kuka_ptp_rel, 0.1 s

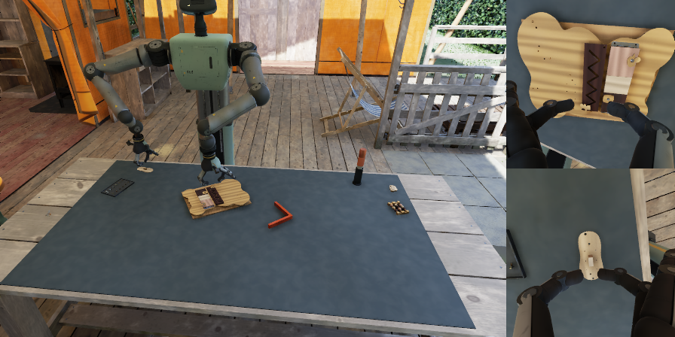R joints 64 70 -123 118 -39 -31 -40, 257 -351 44, -2 0 -100, -97 25 2, 18, tips 0 -19 129, 23 103 129, 0 17 131, -23 103 129. L joints 73 21 -104 83 -71 -13 -88, 496 115 99, -4 5 -100, 50 -87 -7, 44, tips 0 32 129, 23 -102 129, 0 -30 131, -23 -102 129. Torso joints 870. Base. Camera 1807 455 987, -85 -9 -52, -11 99 0

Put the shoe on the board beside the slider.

R: PTP_REL {A1 -0.69, A2 -0.75, A3 -0.08, A4 -1.07, A5 0.91, A6 0.16, A7 -0.34}
R: GRIP(18.6)
L: PTP_REL {A1 -0.01, A2 -0.01, A3 0.00, A4 -0.05, A5 0.01, A6 0.02, A7 -0.03}
L: GRIP(44.4)
